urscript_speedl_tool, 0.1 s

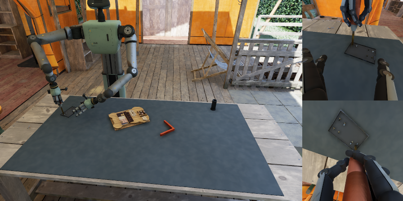R -786 862 1405, 3 100 3, 34 2 -94, 26, tips 0 -15 143, 23 -8 143, 0 29 148, -23 -2 145. L -622 900 1386, -90 42 7, 8 0 100, 126, tips 0 76 145, 23 -102 130, 0 -74 147, -23 -102 129. Base. Camera 987, 0 52 86, 100 0 0

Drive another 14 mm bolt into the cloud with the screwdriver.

speedl(in_tool([0.054, 0.043, 0.012, -0.04, 0.01, 0.59]), a=5) # right
rq_move(233) # right
set_thumb([0.000, 0.000, 0.000]) # right
set_index([0.000, 0.000, 0.000]) # right
set_middle([0.000, 0.000, 0.000]) # right
set_ring([0.000, 0.000, 0.000]) # right
speedl(in_tool([0.000, 0.000, 0.000, 0.00, 0.00, 0.00]), a=5) # left
rq_move(0) # left
set_thumb([0.000, 0.000, 0.000]) # left
set_index([0.000, 0.000, 0.000]) # left
set_middle([0.000, 0.000, 0.000]) # left
set_ring([0.000, 0.000, 0.000]) # left
set_base([0.000, 0.000, 0.00])
